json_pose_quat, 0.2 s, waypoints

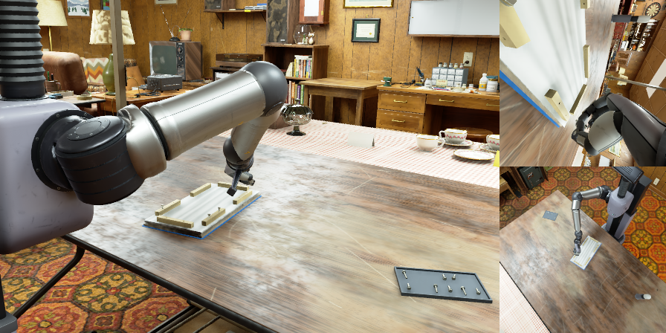R 631 27 54, 72 -12 -68, 16 99 0, 0, tips 15 34 90, 16 45 92, 6 36 59, -8 34 52. Base. Camera -301 -706 438, 76 59 -27, 62 -79 1
{"arm": {"position": [0.631, 0.027, 0.054], "rotation": [0.397, 0.075, 0.914, -0.032], "gripper": 0.000, "thumb": [0.015, 0.034, 0.090], "index": [0.016, 0.045, 0.092], "middle": [0.006, 0.036, 0.059], "ring": [-0.008, 0.034, 0.052]}, "base": [0.000, 0.000, 0.000]}

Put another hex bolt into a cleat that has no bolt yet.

{"arm": {"position": [0.597, -0.012, 0.054], "rotation": [0.233, 0.112, 0.966, -0.028], "gripper": 0.001, "thumb": [0.015, 0.034, 0.089], "index": [0.015, 0.043, 0.092]}}
